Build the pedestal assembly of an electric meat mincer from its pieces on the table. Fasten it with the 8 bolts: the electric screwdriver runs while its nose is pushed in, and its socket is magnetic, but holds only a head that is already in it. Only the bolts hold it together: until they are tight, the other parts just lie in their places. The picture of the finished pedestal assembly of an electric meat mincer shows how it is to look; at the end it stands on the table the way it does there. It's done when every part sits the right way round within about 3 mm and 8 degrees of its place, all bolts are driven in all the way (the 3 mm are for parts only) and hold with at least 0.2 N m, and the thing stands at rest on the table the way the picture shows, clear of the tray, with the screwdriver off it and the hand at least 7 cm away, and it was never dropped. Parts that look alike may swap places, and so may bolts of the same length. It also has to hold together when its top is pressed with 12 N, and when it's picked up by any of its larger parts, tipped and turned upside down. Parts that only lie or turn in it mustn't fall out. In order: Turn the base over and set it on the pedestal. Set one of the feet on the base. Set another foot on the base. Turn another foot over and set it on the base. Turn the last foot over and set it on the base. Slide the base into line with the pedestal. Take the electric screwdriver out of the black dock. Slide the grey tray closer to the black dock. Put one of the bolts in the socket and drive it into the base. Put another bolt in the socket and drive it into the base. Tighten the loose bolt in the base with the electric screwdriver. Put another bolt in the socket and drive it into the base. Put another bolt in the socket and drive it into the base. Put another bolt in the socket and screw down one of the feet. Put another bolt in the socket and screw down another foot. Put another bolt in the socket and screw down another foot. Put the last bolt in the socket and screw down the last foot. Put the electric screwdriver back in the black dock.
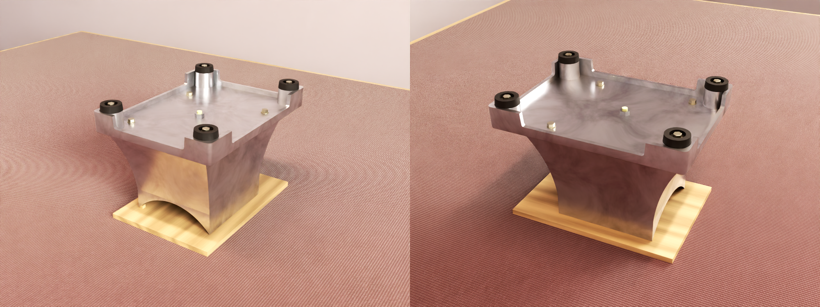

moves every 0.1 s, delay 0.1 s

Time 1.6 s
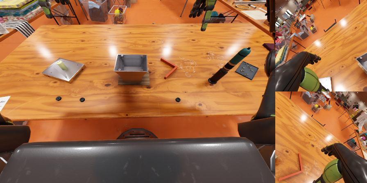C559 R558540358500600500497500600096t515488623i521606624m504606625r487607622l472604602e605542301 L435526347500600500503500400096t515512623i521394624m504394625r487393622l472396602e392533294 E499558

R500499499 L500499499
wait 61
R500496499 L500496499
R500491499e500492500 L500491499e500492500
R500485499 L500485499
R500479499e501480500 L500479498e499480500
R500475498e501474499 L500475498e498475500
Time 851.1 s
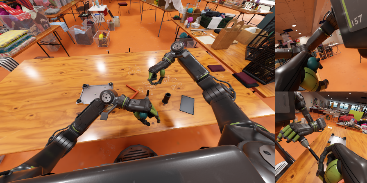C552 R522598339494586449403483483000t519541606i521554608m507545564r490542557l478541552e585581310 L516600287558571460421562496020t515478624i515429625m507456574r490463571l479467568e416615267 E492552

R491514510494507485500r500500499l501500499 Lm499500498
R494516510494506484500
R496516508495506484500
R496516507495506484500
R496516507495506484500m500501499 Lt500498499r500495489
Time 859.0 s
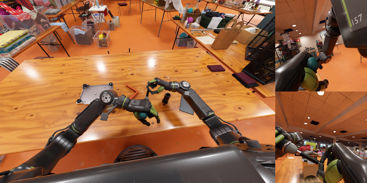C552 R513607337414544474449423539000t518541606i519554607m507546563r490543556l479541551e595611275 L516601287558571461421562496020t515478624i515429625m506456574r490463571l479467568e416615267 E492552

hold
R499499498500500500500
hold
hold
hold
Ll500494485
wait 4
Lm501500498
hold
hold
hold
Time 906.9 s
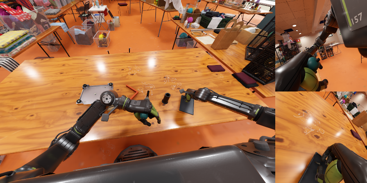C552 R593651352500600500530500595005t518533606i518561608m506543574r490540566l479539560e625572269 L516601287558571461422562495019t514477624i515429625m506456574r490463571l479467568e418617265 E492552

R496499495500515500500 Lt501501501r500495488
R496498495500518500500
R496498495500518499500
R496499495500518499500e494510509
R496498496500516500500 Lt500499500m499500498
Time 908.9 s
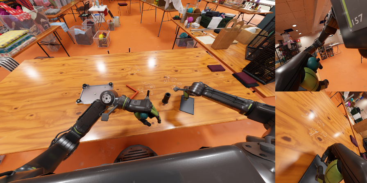C552 R589645352517598491520506598005t518533606i518561608m506543574r490540566l479539560e622574275 L516600287558571461422562495020t515478625i515429625m507456574r490463571l478467568e418617266 E492552

R496498504496483496500
R496498503495483496500 Lm499500499
R496498502495483496500 Lt500499500
R496497502495483496500 Ll501494484
R496497502495483495500 Lm500500498
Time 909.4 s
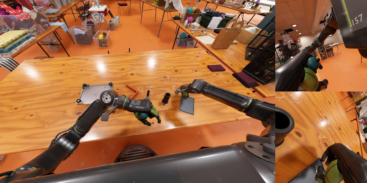C552 R587645354528595489489514598005t518533606i518561608m506543574r490540566l479539560e621574277 L516600287558571461422562495019t514477624i515429625m506456575r490463571l478467568e418617265 E492552

R496497502495483496500 Lt501500500
R496497502494483496500
R496497502494484496500e497496508
R497498502494484496500 Lt500501501
R497498501494483496500
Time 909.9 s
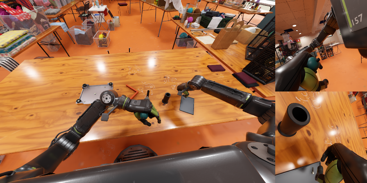C552 R586644356539591490461527588005t518533606i518561608m506543574r490540566l479539560e620573280 L516600287558571461422562495019t515477624i515429625m506456574r490463571l479467568e418617265 E492552

R496499501493483496500
R496497502493484496500 Ll501494485
R496497501493484497500
R497497500494483498500 Lr500494489
R497498500493483498500 Lt500499500
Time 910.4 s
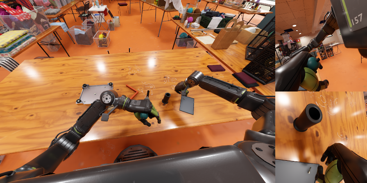C552 R585643357548587492438540568005t518533606i518561608m506543574r490540566l479539560e617573285 L516601287558571461422562495021t515479625i515429625m506456574r490463571l479467568e418617265 E492552

R498497500493483498500
R498497500494483499500
R498497500494483499500 Lt500499499m501500498l500494485
R498497500493483500500
R499497499493483501500 Lt500499499
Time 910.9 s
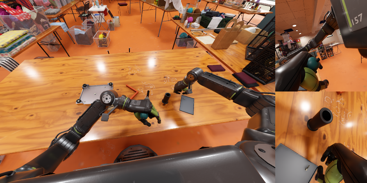C552 R584643358552585498422548539005t518533606i518561608m506543574r490540566l479539560e614574288 L516601287558571461422562495020t515478625i515429625m506456574r491463571l479467568e418617265 E492552

R499497500494483501500 Lt500499500r499495489
R499497500493484501500
R499497499493484502500 Lm500500498
R498497499493483503500
R499497498493483504500 Lm499500498
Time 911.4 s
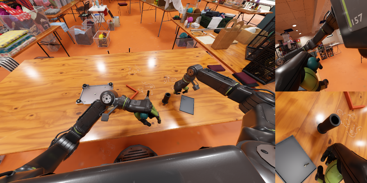C552 R583642358550587502414550509005t518533606i518561608m506543574r490540566l479539560e611574292 L516601287558571461422562495019t515477624i515429625m507456574r490463571l479467568e418617265 E492552

R499497498494484504500
R499497498494484505500
R499497498494484506500
R499497498495484507500 Lt499500500
R501496498495485508500 Lm500500499l501494485
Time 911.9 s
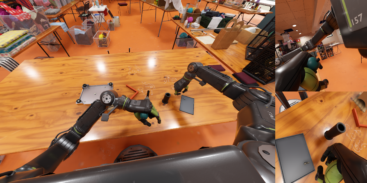C552 R583641358540592506412540473005t518533606i518561608m506543574r490540566l479539560e608575296 L516601287558571461422562495019t515477624i515429625m506456574r490463571l478467568e418617265 E492552

R501496498495485509500
R501497498495486510500 Lt500501501
R501497497495486510500
R501497497496486511500
R502497497496486511500 Lt501499500
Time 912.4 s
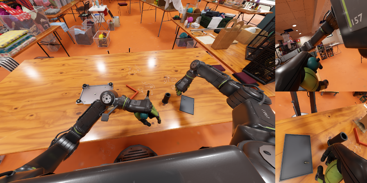C552 R583641357521598506418521446005t518533606i518561608m506543574r490540566l479539560e604576299 L516601287558571461422562495021t514479625i515429625m506456575r490463571l479467568e418617265 E492552

R502497498495487510500
R501497498495488509500
R500498498496490507500 Lm501500498
R499499498498494505500
R499498498499497502500 Lt500499499
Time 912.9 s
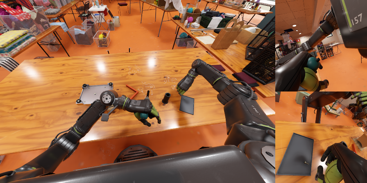C552 R583640356502600501430502429005t518533606i518561608m506543574r490540566l479539560e597576305 L516601287558571461422562495021t515478625i515429625m506456575r490463571l479467568e418617265 E492552

R500498498500499500500
Lt500499499
Lt500499500m500500498l500494485
hold
Lm499500498
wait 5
Lt500500501r500495488
Lm500499499l501494485
hold
hold
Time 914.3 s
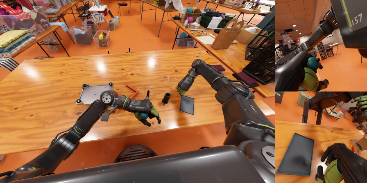C552 R583640356499600500433499426005t518533606i518561608m506543574r490540566l479539560e596576306 L516601287558571461422562495021t515478625i515429625m506456575r491463571l479467568e418617265 E492552

Lt500500499
hold
Lm501500498r499495489
hold
hold
Lt499499500
hold
Lt500499500m500500498l500494485
hold
Lm499500498
hold
hold
Ll501494485
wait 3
Lt501500501m500500499
hold
hold
Lt500499500
hold
hold
Lm501500498
hold
Lt500499499
hold
hold
Lm500500498
hold
Lm499500499r500494489
hold
Lt499500500l500494485
hold
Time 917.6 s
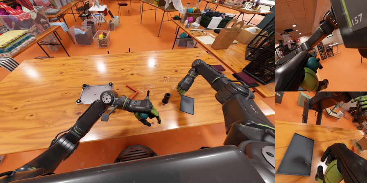C552 R583640356499600500433499426005t518533606i518561608m506543574r490540566l479539560e596576306 L516601287558571461422562495019t515477624i515429625m506456574r491463571l479467568e418617265 E492552

Lm500500498
Lt500500501
hold
Lr499495489
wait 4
Lt500499499
Ll501494485
hold
hold
Lm501500498
hold
Lt501500500
hold
hold
hold
Lm499499499
Lt500500501
hold
Lm500500498
hold
hold
Lt499499500
Lr500495488
hold
Lt500499499
hold
R499499498 Ll500494485
R502504496500499500500
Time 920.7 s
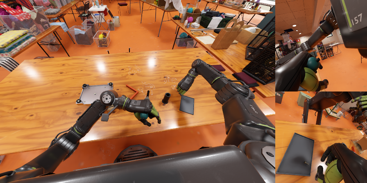C552 R583640356499600500433499426005t518533606i518561608m506543574r490540566l479539560e596576306 L516601287558571461422562495020t515477624i515429625m506456574r491463571l479467568e418617265 E492552

R505509493500497500500 Lr499495489
R508515490500495500500
R510520488500494500500e500504498
R509519490500496499500
R505513494501498499500
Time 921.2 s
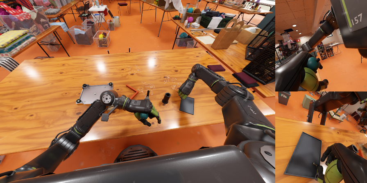C552 R587648352499600499439499421005t518533606i518561608m506543574r490540566l479539560e596578304 L516601287558571461422562495020t515477624i515429625m506456574r490463571l478467568e418617265 E492552

R501510496
R500508498500499500500 Lm500500498l501494485
R499504499
hold
Ri500500501 Lt501500501
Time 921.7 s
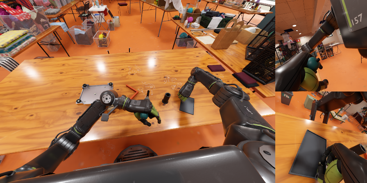C552 R588653351500600500440499420004t518533606i518561607m506543574r490540566l479539560e595580305 L516600287558571461422562495020t515477624i515429625m506456574r490463571l479467568e418617265 E492552

hold
R499500499
R499500499
hold
hold
Lm501501499
hold
Ri499501501
Lt499499499m500500498
Ri499501502
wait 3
Lm499500498
hold
Ll500494485
Ri499502501 Lr500494489
Lt501500500
Lm500499499
Ri499502502
hold
hold
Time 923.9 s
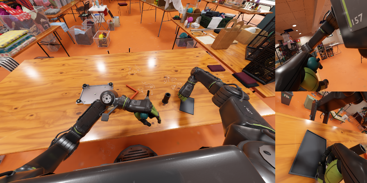C552 R588653351500600499440499420004t518533606i518561608m506543574r490540566l479539560e594580305 L516601287558571461422562495021t515479625i515428625m506456574r491463571l478467568e418617265 E492552

hold
Lt500501501
Lm501500498
hold
Lt500499500l501494485
R499501499 Lr499495489
R499502499 Lm500500498
hold
Lt499498499
Rt500501500i500501502 Lm499500498
Rt500503499i500498500
Rt500507497i501493497m500500497r500501498l500500498
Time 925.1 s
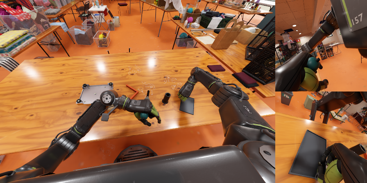C552 R588653352500600499440499420004t518533606i518561607m506543574r490540566l479539560e594580306 L517601287558571461422562495019t515477624i515428625m506456574r490463571l479467568e419617266 E492552

Rt501511495i502489495r500500497l501500497
Rt501510495i502490495m500500497r500500497
R499501499t501508497i501493497m500500497r500500497l501501497 Lr499495488
Rm500500497r500500497 Lt500501500
Rm500500497r500500497l500500498
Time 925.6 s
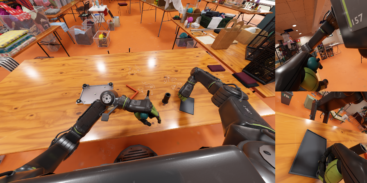C552 R588653352500600499440499420000t518540603i519555605m506543570r490540562l479540556e594580305 L517600287558571461422562495019t514477624i515429625m506456574r490463571l479467568e418617265 E492552

Rt500504499i501495498m500500497r500500497l500500498 Lt501501501
R499502498t500501500i500498499m500500497l500500498 Lm500500499
Rt500498502i500500501m500501498r499501499l500501499
Rt500499501m500500501r499501501l500500501
Rt500501500i500498500 Lt500499500m501500498r500495489
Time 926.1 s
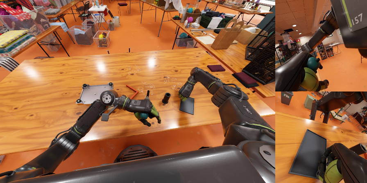C552 R588653352500600499440499420000t518539604i519555605m507544566r490541559l479541553e594580305 L516601287558571461422562495021t515479625i515429625m506456575r490463571l479467568e419617265 E492552

Rt500503499 Ll500494485
Rt500504499i500498500 Lt500498500
Ri500497500
Rt500505498
Rt501506498i501496500m500501499r500501499
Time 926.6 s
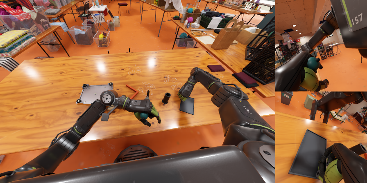C552 R588653352500600499440499420000t518539605i519554605m507544567r490541560l479540554e594581305 L517601287558571461422562495020t515478625i515429625m507457574r491463571l478467568e419617266 E492552

Rt501506497i501495499l500500499e491520495 Lt500499499m499499498
Rt501507497
R500502498i501493497m500500499r500500499l500501499
R500501499t501508496 Ll501494485
R500499499501500500500i501492497m500500499r500501499l500501499 Lt499500500
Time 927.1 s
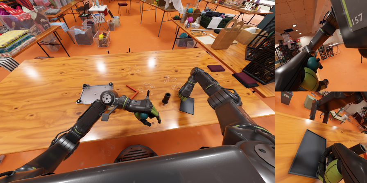C552 R588653352499600500440499420000t518540605i520554606m507544566r490542559l478541553e592585304 L517601287558571461422562495019t515477624i515429625m506456574r491463571l478467568e419617265 E492552

R500499499t501509495i501492496m500500499r500501498
R500498499m500500498 Lm500500499
R500496499t500507497i500494497m500500499 Lt500501500
R500493499r500500501
R499489499i500493496m500500501
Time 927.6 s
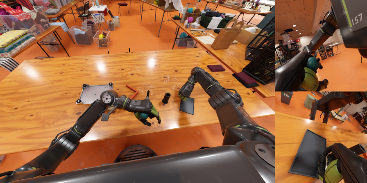C552 R588652352499600500440500420000t518541605i520554607m507544564r490543557l478542552e593585304 L516601287558571461422562495020t515477624i515429625m506456575r491463571l479467568e418617265 E492552

R499487499t502507496 Lt500500501
R499485498501500499500t502508495i502492495
R499480498r500500499
R500473498503500498500t501510494i500490494m500500499
R497465499504501496500l501500499e519487491 Lm501500498
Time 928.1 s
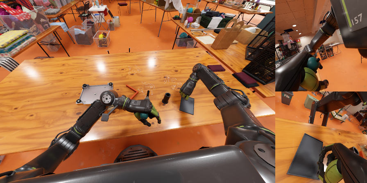C552 R588644352500600502440502420000t518541605i523553607m507544565r490543558l478542552e597584301 L516601287558571461422562495021t515478625i515429625m506456575r491463571l479467568e418617265 E492552

R490461498502504494500t502507496i497494496e518481494 Lt501499500
R481463498500508494500t503504498i497497498m500500501r500500501l501500501e511480500
R473473499496512494500t503502500i497498499m500500503r500499502l500499502e501484506 Ll500494485
R468482500493514494500m500499504r500499503l500499503 Lt500499499
R465489499492515493500t502503499i500497498e489493513 Lm500500498
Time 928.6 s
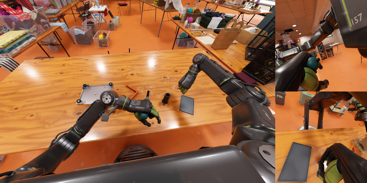C552 R580628352512599500430509429000t518541606i519554608m507544566r490542559l478541553e604576300 L516601287558571461422562495021t515478625i515429625m507456574r491463571l479467568e418617265 E492552

R465490498492515493500t501504498 Lt500499499m499500498
R466491499492515494500t501505497i501495497
R466493499492515494500t501506497
R466492499492515494500i501494497m500501500
R465491499492515493500t501507496i502493496m500501499r500500499l501500499 Ll501494485
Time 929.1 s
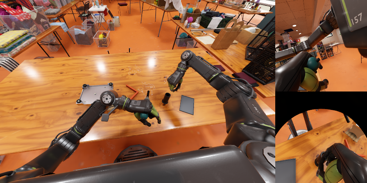C552 R564624351521596482416509447000t519541606i519554608m507543568r490541560l478540555e596575306 L516601287558571461422562495019t515477624i515429625m506456574r491463571l478467568e418617265 E492552

R465491500492515493500
R465491500492515493500t500508495i501492495m500500499 Lt499500501
R465489498492515494500t500509495i500491494m500500499r500501499l500500499e481497511
R465489497492515494500t501509495m500500498r500501498 Lt500500501r499495489
R466490497491514493500t501510494i502490494l500501499
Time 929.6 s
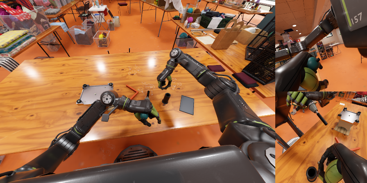C552 R544619350525588459405515473000t519541606i519554608m507544566r490542559l479540553e586575312 L517601287558571461422562495020t515478625i515429625m506456574r491463571l479467568e419617265 E492552

R465492497491514493500i501490493l500501499 Lm500500499
R464491497491514493500t501511494i501489493m500500499r500500499
R465491495492514493500t502511493i502488492m500501498l500500499
R466490494492514493500r500501499 Lt500499499
R470490491493511494500e489498505 L499498499
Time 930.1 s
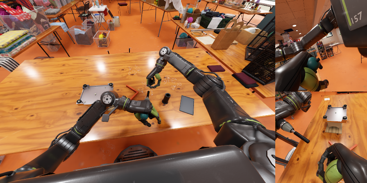C552 R525614347523575439403525495000t519541606i519554608m507545564r490542557l478541552e575575316 L517602286558571461422562495020t515478625i515429625m506456575r490463571l479467568e419617265 E492552

R479490484496507496500r499501499
R488491480498504498500l500501499
R495493483
R497496488
R498497494t501512493 Lm501500498
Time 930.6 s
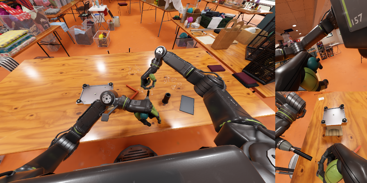C552 R517609340521571432405531503000t519541606i519554608m507545563r489543556l478542551e576575316 L517601287558571461422562495020t515477624i515429625m506456575r490463571l479467568e419617265 E492552

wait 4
Lt500500501m500499498r500494489
Lm499499498l500494485
hold
Rt501511493
hold
hold
hold
Lm500500499r499495489
Lt500499499
hold
Lm500500498
hold
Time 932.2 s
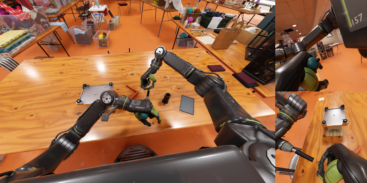C552 R516609339520570432405530503000t519541606i519554608m507545563r489543556l478542551e577576316 L517601287558571461422562495020t515478624i515429625m506456575r490463571l478467568e419617265 E492552

hold
Ll501494485
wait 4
Lt501500500
hold
hold
hold
Lt500500501
hold
hold
R500498497
R499495494 Lr500495488
R499494492
R499495493 Lt499499499
R499497495
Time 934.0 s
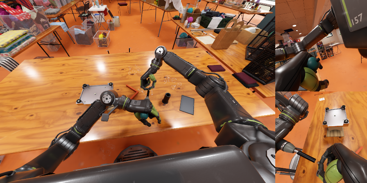C552 R516608337521570432405530503000t519541606i519554608m507545563r489543556l478542551e578576315 L517601287558571461422562495021t515478625i515429625m506456574r491463571l479467568e419617265 E492552

R498498496
R498498496i503488491
hold
R499499497
R499500496
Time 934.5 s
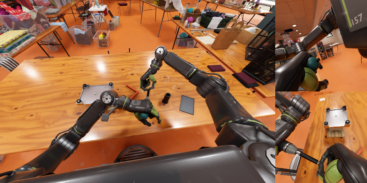C552 R516607336520570432405530503000t518541606i519554608m507545563r489543556l478542551e579576315 L517601287558571461422562496020t515478624i515429625m506456574r491463571l479467568e419617265 E492552

R499500496
Rt501511494 Lm501500498
R499500496 Lr499495489
hold
R499500496501500501500
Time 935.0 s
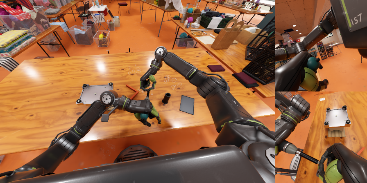C552 R516607335520570432405530503000t518541606i519554608m507545563r489543556l478542551e579576315 L517601286558571461422562495020t515477624i515429625m507456574r491463571l479467568e419617265 E492552

R499500496502501505500 Lt500500501
R499499497504504509500
R500498497507506513500 Lt501500500m499500499
R501498497508507515500 Ll500494485
R501498497508507516500
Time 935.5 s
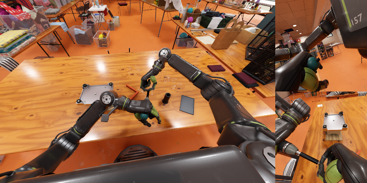C552 R515608335508576436402518510000t517541606i519554608m507545563r489543556l478542551e585579311 L517601286559571461422562495020t515478625i515429625m507456574r490463571l479467568e419617265 E492552

R501498497507508516500
R501498496506508516500
R501499496506507517500 Lm500500498
R500499496505506517500
R500499497504506517500
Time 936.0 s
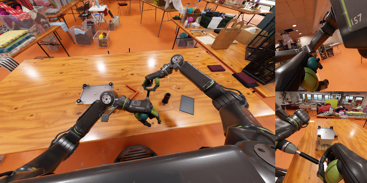C552 R515607335476581447404487524000t517541606i519554608m507545563r489543556l478542551e597585300 L517601286558571461422562495020t515478624i515429625m506456574r490463571l479467568e418617265 E492552

R500499497503506518500e512513479
R500500497503507518500 Lt499499500
R500500497504507517500
R499500497504506517500
R499500496504506517500
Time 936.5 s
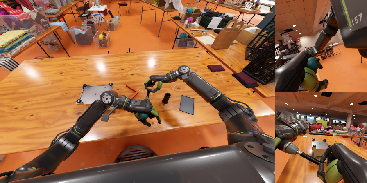C552 R514607335448573456415458532000t517541606i519554608m507545563r489543556l478542551e603593289 L516601287558571461422562495020t515478624i515429625m506456574r490463571l479467568e418617265 E492552

R499500496503506517500
R499500496503506518500
R499501497504506517500
R499501497504506516500
R499500497502504512500 Lr500494489
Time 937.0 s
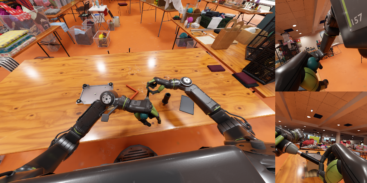C552 R514607335421553469439430538000t517541606i519554608m507545563r489543556l478542551e601604278 L516601287558571461421562495020t515477624i515429625m506456574r490463571l479467568e418617265 E492552

R499499497501502506500
Re500500499 Lt501500500
hold
hold
Ll501493485
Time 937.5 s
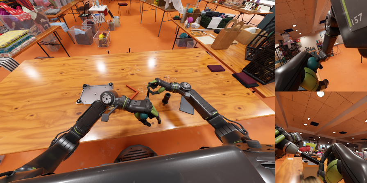C552 R514606336414544474449423538000t517541606i519554608m507545563r489543556l478542551e600607275 L516601287558571461422562495020t515478624i515429625m506456574r491463571l479467568e418617265 E492552

Lr499495489
hold
hold
Lt499500500
Ll500494485
hold
hold
hold
hold
Lm500499499
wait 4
Lt500500501m500500498
hold
Lt501499500
hold
R498500497t501506497i502493495
Rt500501500i500499500
R499499498t500498500i500502500 Lt500499500
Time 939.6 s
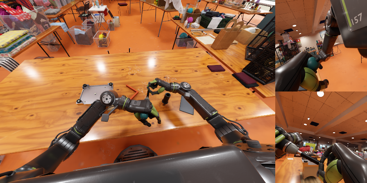C552 R514607336414544474449423539000t518541606i520554608m507545563r489543556l478542551e600607275 L516601286558571461422562495020t515478625i515429625m506456574r491463571l479467568e418617265 E492552

Rt500496500i499504500
R499499499t500492500i499507500m500499502r500499502l500499501 Lr499495488
R499500501i499507500m500499505r500498503l500499502
R500501505i499505500m500500506r501497504l501498505 Lm500500498
R502503509i500501500m500500506r500500504l501499503 Ll500494485
